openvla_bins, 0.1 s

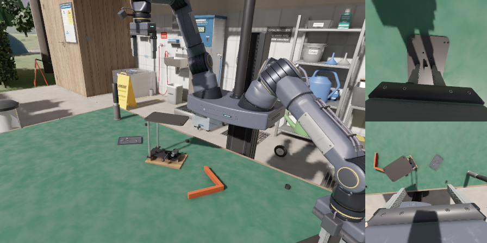R -161 -279 898, -2 93 38, -75 -27 61, 110. L 367 317 536, -2 93 38, 35 36 -86, 30. Base. Camera 501, 3 -93 -37

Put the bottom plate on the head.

128 128 128 128 128 128 255 128 128 128 128 128 128 0 128 128 128
